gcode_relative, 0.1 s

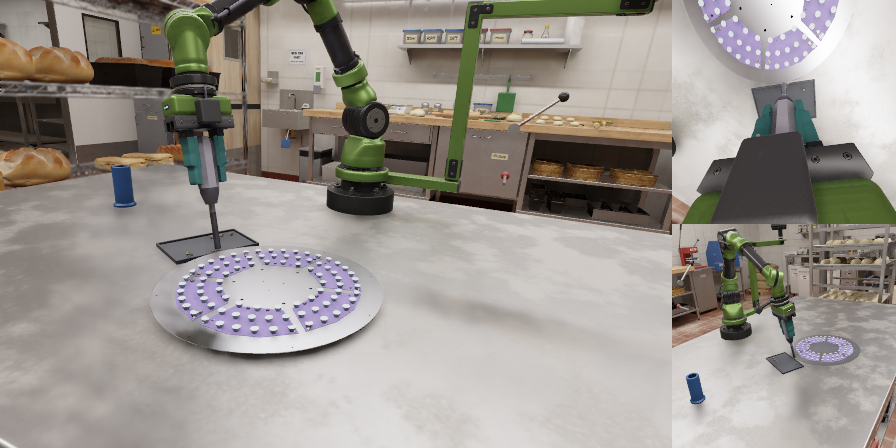R 426 -117 131, 8 19 -98, 91 -41 -1, 30. Camera 933 319 263, -88 -36 -30, -39 92 5

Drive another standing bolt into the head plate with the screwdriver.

G91 G1 X-0.9 Y-0.3 Z-0.3 A0.0 B0.0 C0.0 S0.3
